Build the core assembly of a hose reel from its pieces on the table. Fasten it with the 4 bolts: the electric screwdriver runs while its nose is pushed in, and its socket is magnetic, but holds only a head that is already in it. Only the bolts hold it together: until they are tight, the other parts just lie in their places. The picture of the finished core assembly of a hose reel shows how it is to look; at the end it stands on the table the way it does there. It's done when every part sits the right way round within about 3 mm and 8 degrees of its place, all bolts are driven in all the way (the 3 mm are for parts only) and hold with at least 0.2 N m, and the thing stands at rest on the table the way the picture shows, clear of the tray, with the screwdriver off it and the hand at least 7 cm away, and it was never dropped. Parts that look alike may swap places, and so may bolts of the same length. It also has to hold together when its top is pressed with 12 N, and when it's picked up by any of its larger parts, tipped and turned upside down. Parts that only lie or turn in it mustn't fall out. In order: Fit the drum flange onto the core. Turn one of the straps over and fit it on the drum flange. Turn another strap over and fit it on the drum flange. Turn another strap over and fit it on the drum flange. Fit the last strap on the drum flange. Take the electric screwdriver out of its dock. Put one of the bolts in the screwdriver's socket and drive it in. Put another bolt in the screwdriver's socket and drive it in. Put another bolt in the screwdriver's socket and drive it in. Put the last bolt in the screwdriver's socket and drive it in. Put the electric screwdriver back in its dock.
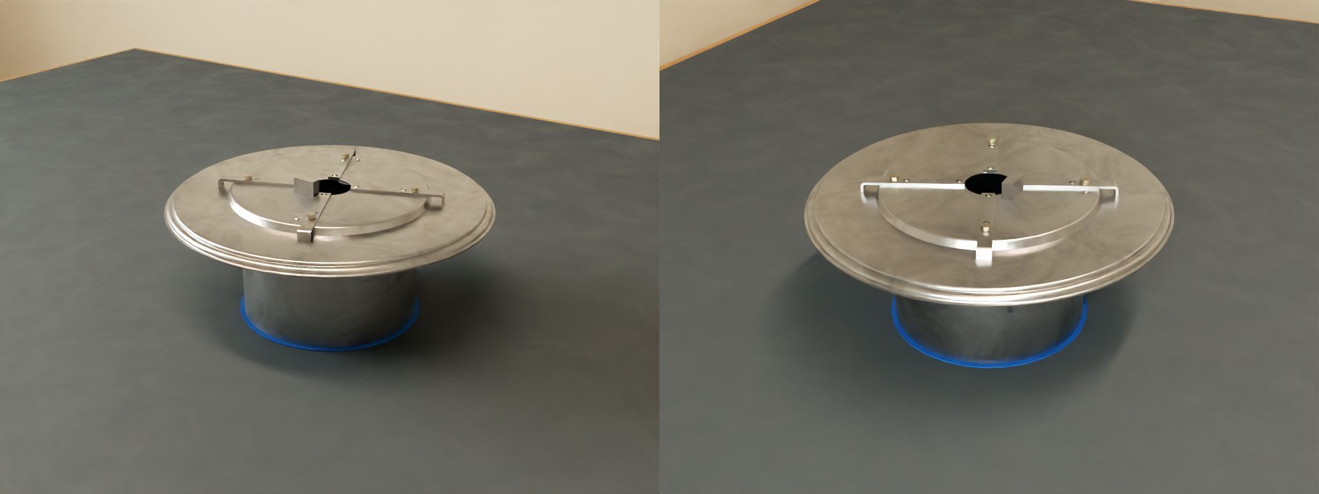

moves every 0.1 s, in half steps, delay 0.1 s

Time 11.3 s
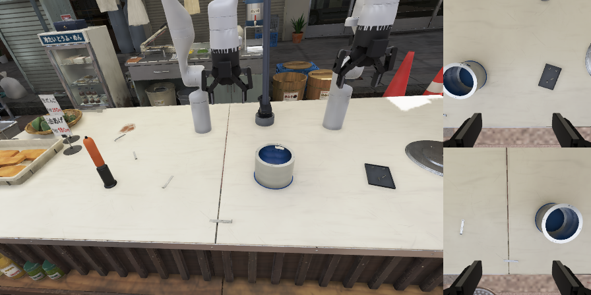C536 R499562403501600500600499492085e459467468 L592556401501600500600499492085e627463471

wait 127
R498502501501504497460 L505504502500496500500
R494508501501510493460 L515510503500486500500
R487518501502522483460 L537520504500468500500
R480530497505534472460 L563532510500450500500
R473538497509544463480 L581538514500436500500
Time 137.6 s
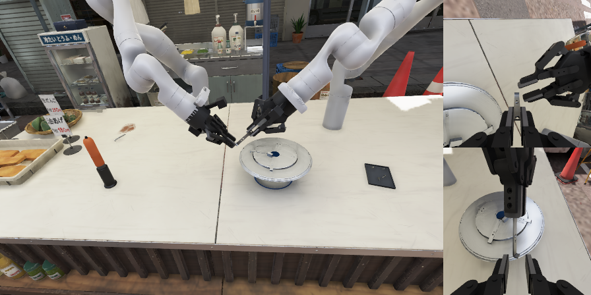C536 R500590393571571494492500400022e411489453 L516582393430571507435432535008e636490414

L500500500552448494500
L500498500552450494500
L500498500550450495500
L502502499550448495500
L500500500550450495500
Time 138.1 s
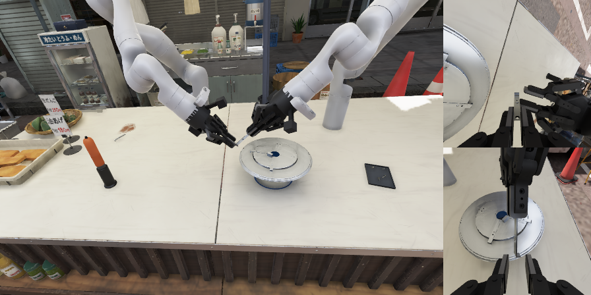C536 R500590393571571494492500400022e411489453 L516582392429570507432435467008e631485419

L500500500550450495500
L500500500550452495500
L501500502549450493500e461480529
L500502500552448494500e443474541
L500500500553446496500e434476546
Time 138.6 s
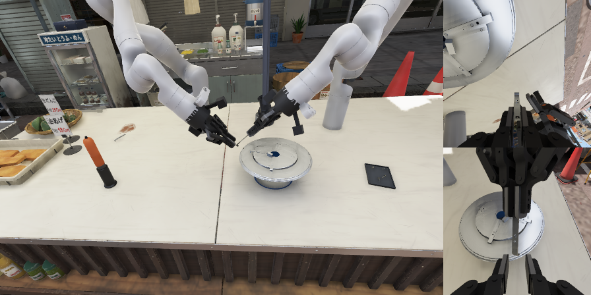C536 R500590393571571494492500400022e411489453 L516582392430571507457466416008e624481425

L501500497550450495500e445484538
L499498498538462495500
L498498501523476496500
L499500503511488499500
hold
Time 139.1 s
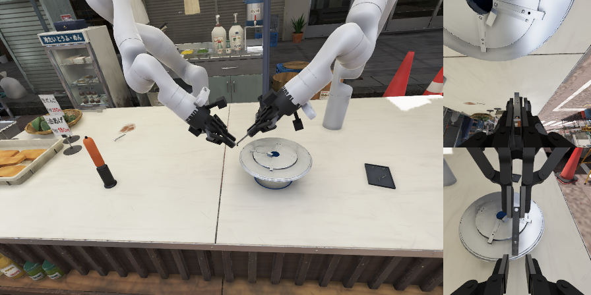C536 R500590393571571494492500400022e411489453 L515582392430571507490500400008e613477433

hold
hold
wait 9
R501504502
R505508504502502499500
R507510505503504498500
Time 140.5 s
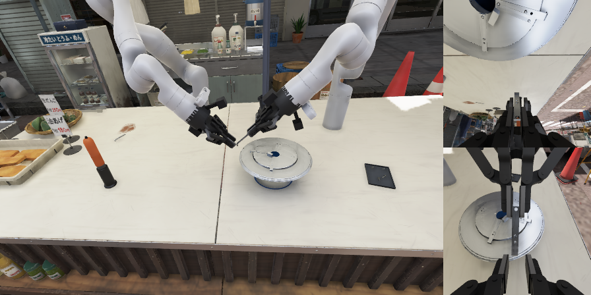C536 R500591393571571494492500400022e411489453 L515582392430571507491500400008e613477433

R511508503
R509506500
R507504501
R503504498
hold
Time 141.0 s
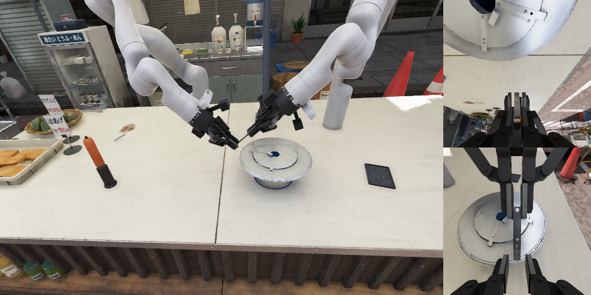C536 R502592394571570494490501401022e411490451 L515582392430571507491500400008e613477433

hold
R500500500499500498478
hold
hold
L500500500
